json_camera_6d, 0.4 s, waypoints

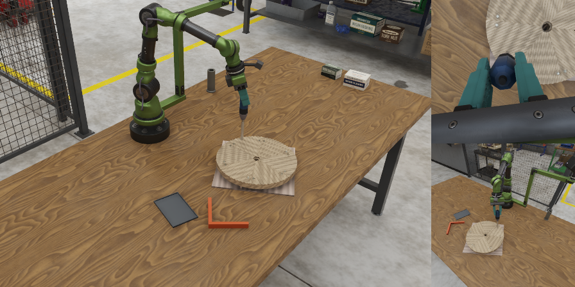R 112 -166 1721, 29 77 56, 6 57 -82, 31. Camera 1079, 2 -82 -57
{"arm": {"position": [0.112, -0.166, 1.721], "rotation": [0.954, -0.271, -0.124, 0.057, 0.574, -0.817], "gripper": 0.031}}

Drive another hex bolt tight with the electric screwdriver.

{"arm": {"position": [0.064, -0.160, 1.710], "rotation": [0.954, -0.284, -0.097, 0.089, 0.577, -0.812], "gripper": 0.000}}
